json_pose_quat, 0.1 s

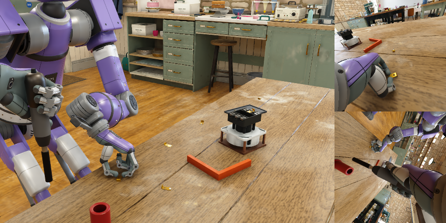R 572 -350 1047, 84 40 -38, -48 86 -15, 0, tips 65 96 79, 21 36 81, 5 32 72, -11 30 67. L 457 -110 755, 23 -30 -93, -82 -58 -2, 1, tips 18 -35 105, 18 -59 107, 7 -45 65, -10 -42 57. Base. Camera 1017 -684 1254, -54 77 -36, 82 57 0
{"right": {"position": [0.572, -0.350, 1.047], "rotation": [0.553, -0.248, 0.791, 0.080], "gripper": 0.000, "thumb": [0.065, 0.096, 0.079], "index": [0.021, 0.036, 0.081], "middle": [0.005, 0.032, 0.072], "ring": [-0.011, 0.030, 0.067]}, "left": {"position": [0.457, -0.110, 0.755], "rotation": [0.081, 0.870, -0.454, 0.175], "gripper": 0.001, "thumb": [0.018, -0.035, 0.105], "index": [0.018, -0.059, 0.107], "middle": [0.007, -0.045, 0.065], "ring": [-0.010, -0.042, 0.057]}, "base": [0.000, 0.000, 0.000]}

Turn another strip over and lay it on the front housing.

{"right": {"position": [0.572, -0.350, 1.048], "rotation": [0.551, -0.249, 0.792, 0.080], "thumb": [0.064, 0.096, 0.081], "index": [0.021, 0.036, 0.079], "middle": [0.005, 0.033, 0.069], "ring": [-0.011, 0.031, 0.063]}, "left": {"rotation": [0.080, 0.871, -0.454, 0.171], "gripper": 0.000, "thumb": [0.018, -0.038, 0.104], "index": [0.019, -0.057, 0.106], "middle": [0.007, -0.044, 0.065]}}
